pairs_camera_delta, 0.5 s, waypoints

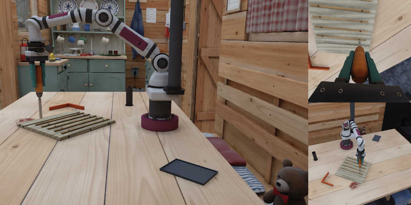R -491 -79 1198, -2 98 22, -57 17 -80, 30. Camera 1149, 2 -98 -22

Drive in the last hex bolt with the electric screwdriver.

position x=+8 y=+8 z=-2 grip=-29
